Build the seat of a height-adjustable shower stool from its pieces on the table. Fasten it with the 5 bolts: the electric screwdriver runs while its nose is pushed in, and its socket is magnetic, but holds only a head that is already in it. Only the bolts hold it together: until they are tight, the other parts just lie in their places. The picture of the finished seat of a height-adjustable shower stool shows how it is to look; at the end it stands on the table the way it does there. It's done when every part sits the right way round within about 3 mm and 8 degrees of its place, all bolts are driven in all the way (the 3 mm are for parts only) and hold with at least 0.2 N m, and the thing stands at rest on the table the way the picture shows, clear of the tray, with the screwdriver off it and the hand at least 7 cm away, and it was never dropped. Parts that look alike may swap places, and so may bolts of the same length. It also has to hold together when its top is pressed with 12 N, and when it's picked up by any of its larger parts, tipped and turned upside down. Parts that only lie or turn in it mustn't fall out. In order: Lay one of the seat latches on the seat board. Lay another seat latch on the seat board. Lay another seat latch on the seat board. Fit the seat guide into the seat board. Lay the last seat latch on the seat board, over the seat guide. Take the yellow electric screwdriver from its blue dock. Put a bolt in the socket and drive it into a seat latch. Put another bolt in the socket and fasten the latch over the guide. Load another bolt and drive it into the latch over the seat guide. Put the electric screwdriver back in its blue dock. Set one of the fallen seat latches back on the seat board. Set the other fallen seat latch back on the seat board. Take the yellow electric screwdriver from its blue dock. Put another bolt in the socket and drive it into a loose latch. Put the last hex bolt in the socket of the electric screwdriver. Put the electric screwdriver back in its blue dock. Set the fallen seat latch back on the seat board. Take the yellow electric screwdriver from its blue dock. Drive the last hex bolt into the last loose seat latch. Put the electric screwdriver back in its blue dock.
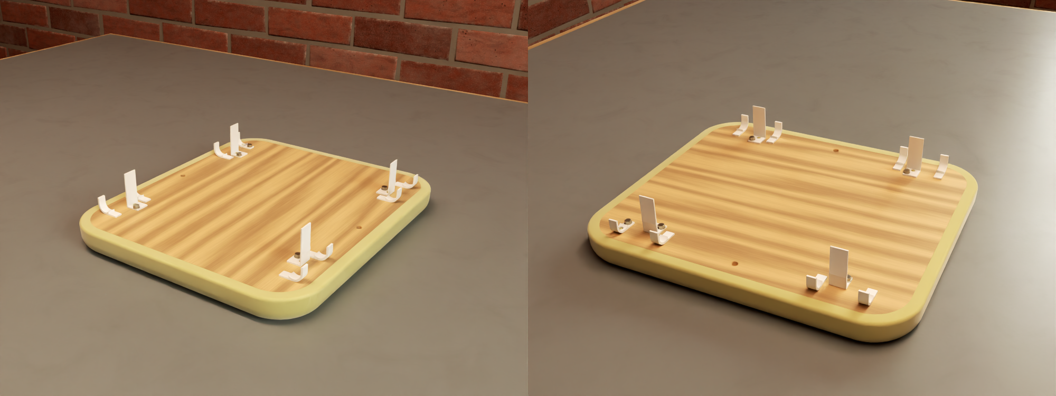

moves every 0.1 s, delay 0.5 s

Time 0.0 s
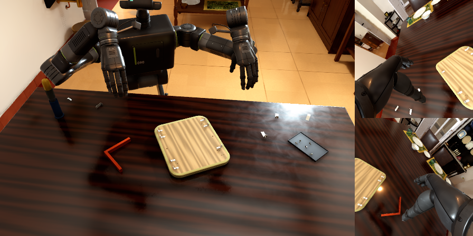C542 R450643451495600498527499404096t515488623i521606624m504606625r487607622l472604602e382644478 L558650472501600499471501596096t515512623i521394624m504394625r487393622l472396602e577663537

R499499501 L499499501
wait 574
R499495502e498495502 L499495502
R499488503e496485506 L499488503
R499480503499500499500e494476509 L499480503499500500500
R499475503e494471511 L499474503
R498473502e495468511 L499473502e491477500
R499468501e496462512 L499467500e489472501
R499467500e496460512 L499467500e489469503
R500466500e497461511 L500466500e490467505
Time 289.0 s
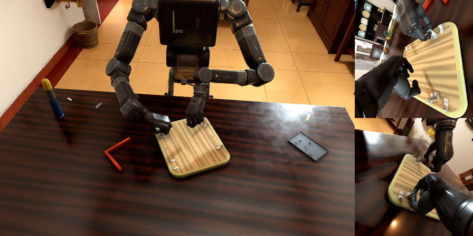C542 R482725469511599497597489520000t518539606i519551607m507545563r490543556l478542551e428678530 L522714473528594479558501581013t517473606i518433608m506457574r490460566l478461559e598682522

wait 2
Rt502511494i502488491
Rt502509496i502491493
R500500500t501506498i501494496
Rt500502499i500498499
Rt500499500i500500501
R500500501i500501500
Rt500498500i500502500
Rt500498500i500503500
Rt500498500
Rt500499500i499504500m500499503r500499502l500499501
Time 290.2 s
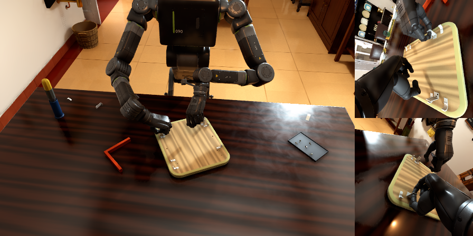C542 R482725468511599497597489520000t518539606i519551607m507545563r490543556l478542551e428678530 L522714473528594479558501581013t517473606i518433608m506457574r490460566l478461559e598682522

Rt500499500i499504500m500499507r500497503l501497503
Rt500496500i499507500m500498507r500498506l500499504
Rt500497500m499500506r500499504l500499503
Rm499500505
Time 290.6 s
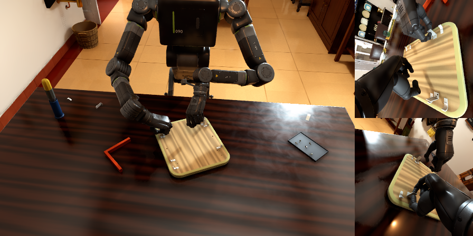C542 R482725468511599497597490520000t517536606i519554608m507545563r490543556l478542551e428678530 L522714473528594479558501581013t517473606i518433608m506457574r490460566l478461559e598682522

Rr500500502l500500503
Rr500500502
Rr500500502l500501503
Rr500500502l501500502
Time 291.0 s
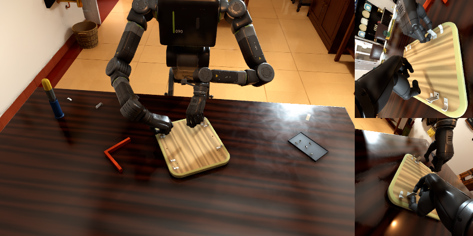C542 R482725468511599497597489520003t517533606i518560608m507543570r490540561l478540554e428678530 L522714473528594479558501581013t517473606i518433608m506457574r490460566l478461559e598682522

Rr500500502l501499502
hold
hold
hold
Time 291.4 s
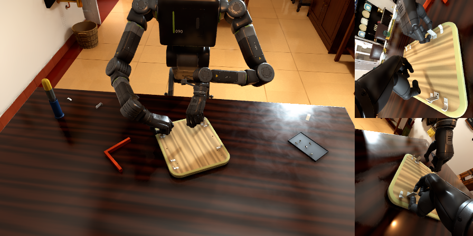C542 R482725468511599497597489520005t517533606i518562608m506543574r490540563l478540558e428678530 L522714473528594479558501581013t517473606i518433608m506457574r490460566l478461559e598682522

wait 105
L501498501
R500491501 L505489498501497502500
R500481501 L511476495502494505500
R500474500 L517464493503490507500
R500472500 L522458492504487508500
R500474500 L527458491504486509500e515484495
R500478500 L532461492504485509500i500501499
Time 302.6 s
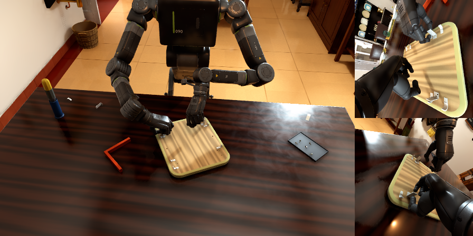C542 R482725469511599497597489520005t517532606i518562608m506543574r490540566l479539560e428678530 L522714473527594480558501582013t517473606i518433608m506457574r490460566l478461559e598682522

R500486500 L537466493504484509500
R500494501 L541472494504483508500i500501500
L544480495504483507500
L547486496504483507500t500499500
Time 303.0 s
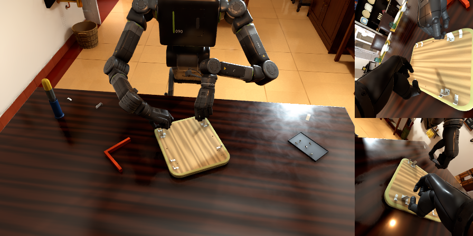C542 R482714468511599497597490520005t517532606i518562608m506543574r490540566l479539560e426676529 L530699470520597488544502590013t517473606i518433608m506457574r490460566l478461559e601679521

L549495499504483506500
L550502500503483505500
L551507503503483505500
L550510506502484504500
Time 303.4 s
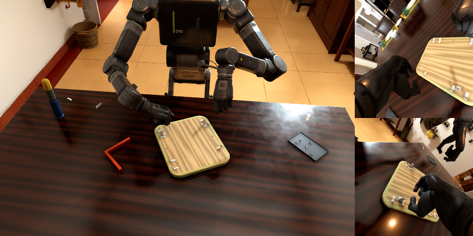C542 R482710468511599497597489520005t517532606i518562608m506543574r490540566l479539560e425674528 L545686467508600497522501598012t517473606i518434608m506457574r490460566l478461559e610673522

L550510508502485503500e530487533
L549509510502485502500
L549508512501486501500
L549508514501486501500i500501500
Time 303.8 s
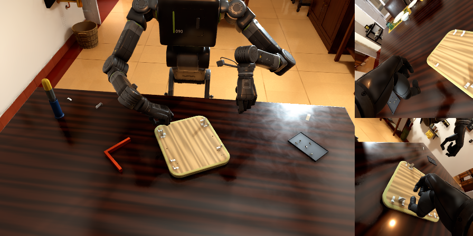C542 R482710468511599497597489520005t517532606i518562608m506543574r490540566l479539560e425674528 L566685466499600503497497600011t517472606i518434608m506457574r490460566l478461559e622670530

L548508516501486501500
L546508517501487500500
L538508516501489500500
L528507512501492500500e513464519
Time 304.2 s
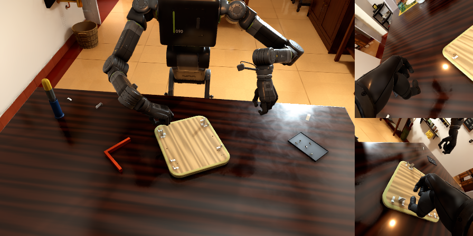C542 R482710468511599497597489520005t517532606i518562608m506543574r490540566l479539560e426674528 L587690470493600505475493597011t517472606i518434608m506457574r490460566l478461559e634665544

L522506510500494499500e511455511
L521506509500494499500e508427501
L525510512500493499500
L533511516500491499500
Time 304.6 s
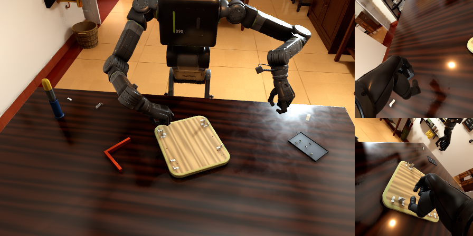C542 R482710468511599497597490520005t517532606i518562608m506543574r490540566l479539560e426674528 L607694476491599505457492590011t517472606i518435608m506457574r490460566l478461559e644654559

L537516521501490499500
L540518522500489499500
L541519523500490498500
L539519523500490498500
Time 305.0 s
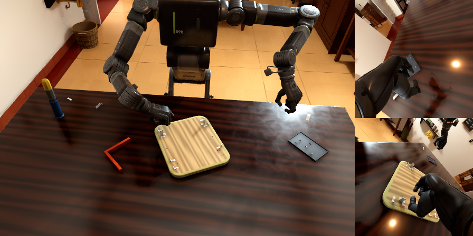C542 R482710468511599497597490520005t517532606i518562608m506543574r490540566l479539560e425675527 L617698480491600505448492585011t517472606i518435608m506457574r490460566l478461559e649632564

L538520523500490498500
L538521523500490497500
L537523524500490497500
L535524525499491497500
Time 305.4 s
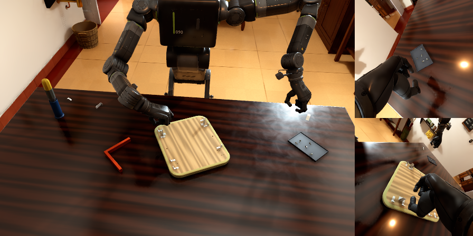C542 R482710468511599497597490520005t517532606i518562608m506543574r490540566l479539560e425675527 L633705488492600504436492577011t517472606i518435608m506457574r490460566l478461559e647610564

L533523525499491496500t500499500
L533522526500491496500
L528517523500493497500
L521511517500495498500
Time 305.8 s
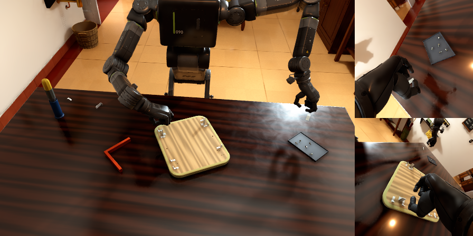C542 R482710468511599497597490520005t517532606i518562608m506543574r490540566l479539560e425675527 L650715498494600503426494567011t517472606i518435608m506457574r490460566l478461559e647608566

L511505509500497499500
L504501504
hold
L499499500500500499500
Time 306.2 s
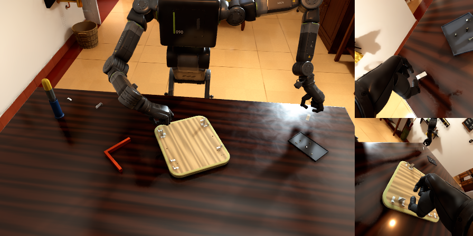C542 R482710468511599497597490520005t517532606i518562608m506543574r490540566l479539560e425675527 L665725508498600501418498556010t517471606i518435608m506457574r490460566l478461559e648612567

L499499500
hold
hold
hold
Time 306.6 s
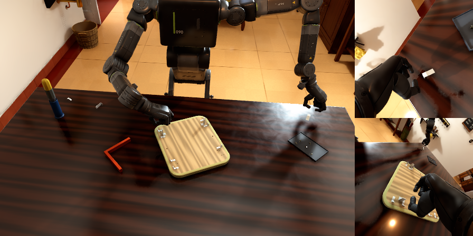C542 R482710468511599497597490520005t517532606i518562608m506543574r490540566l479539560e425675527 L669727512499600501416499553010t517471606i518435608m506457574r490460566l478461559e648614567

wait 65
L498498500500498500500
L497498500500495500500
L496499500500495500500
L497499500499496500500
L498499500499497500500
hold
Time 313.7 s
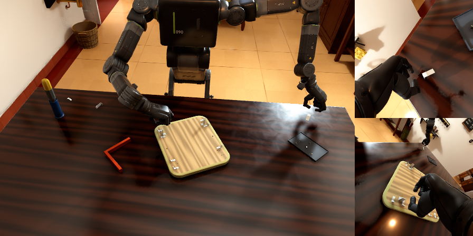C542 R482710468511599497597490520005t517532606i518562608m506543574r490540566l479539560e425675527 L669727512500600501415499553010t517471606i518435608m506457574r490460566l478461559e648614567

hold
hold
hold
hold
